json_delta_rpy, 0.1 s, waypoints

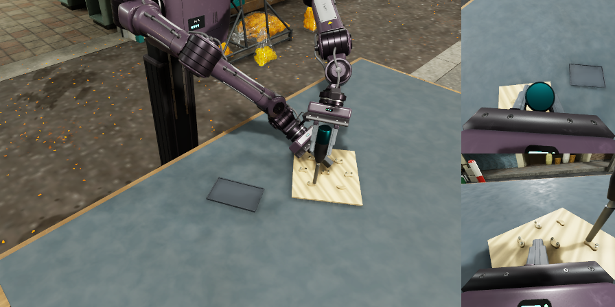R 643 62 22, 87 14 -47, 15 -99 0, 0. L 671 -46 153, 26 -51 -82, -89 -45 0, 35. Base. Camera 1070 -746 772, -57 52 -64, 68 73 -1

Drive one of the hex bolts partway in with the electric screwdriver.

{"right": {"position": {"x": -0.9, "y": -1.2, "z": -8.3}, "rotation": {"roll": -0.6, "pitch": 1.5, "yaw": 0.2}}, "left": {"position": {"x": 0.9, "y": 0.3, "z": -5.0}, "rotation": {"roll": -0.1, "pitch": 0.1, "yaw": 0.0}, "grip": 0.00}, "base": {"forward": 0.4, "left": 0.1, "turn_left": 0.0}}
